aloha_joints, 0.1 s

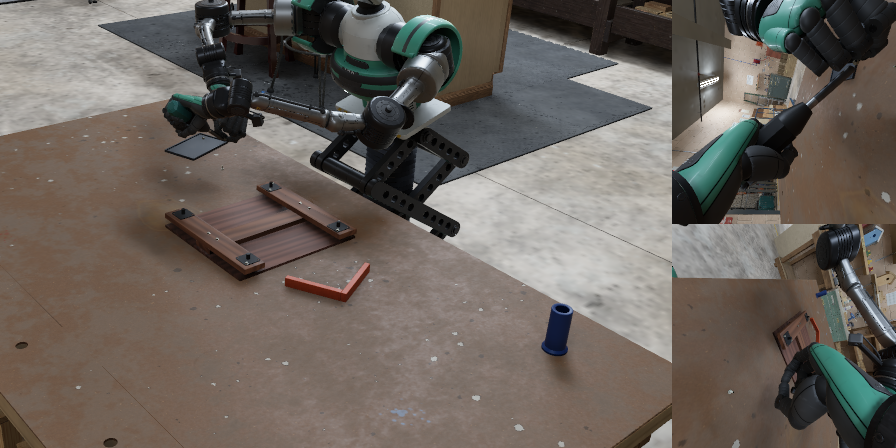R joints 101 43 -88 104 100 -48 -58, 549 -10 850, 43 11 -90, -25 97 0, 0, tips 18 41 106, 19 54 107, 6 44 64, -10 42 58, -21 41 52. L joints 84 24 -55 67 101 -54 -86, 710 2 907, 57 -33 -75, 21 94 -26, 0, tips 36 -65 102, 20 -36 71, 5 -34 71, -9 -29 68, -21 -28 67. Torso joints 143. Base. Camera 1723 1672 1714, -60 -65 -47, -75 66 5
[1.471, 0.419, -0.957, 1.168, 1.767, -0.941, -1.509, 0.00, 0.036, -0.065, 0.102, 0.020, -0.036, 0.071, 0.005, -0.034, 0.071, -0.009, -0.029, 0.068, -0.021, -0.028, 0.067, 1.761, 0.754, -1.528, 1.808, 1.749, -0.836, -1.020, 0.00, 0.018, 0.041, 0.106, 0.019, 0.054, 0.107, 0.006, 0.044, 0.064, -0.010, 0.042, 0.058, -0.021, 0.041, 0.052, 0.143, 0.000, 0.000, 0.000]

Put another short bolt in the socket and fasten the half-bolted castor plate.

[1.475, 0.420, -0.959, 1.168, 1.768, -0.947, -1.501, 0.00, 0.034, -0.070, 0.099, 0.021, -0.044, 0.051, 0.005, -0.045, 0.055, -0.010, -0.040, 0.051, -0.022, -0.041, 0.047, 1.752, 0.757, -1.520, 1.803, 1.766, -0.836, -1.044, 0.00, 0.018, 0.044, 0.105, 0.020, 0.051, 0.106, 0.006, 0.044, 0.065, -0.010, 0.043, 0.058, -0.021, 0.041, 0.053, 0.143, 0.000, 0.000, 0.000]
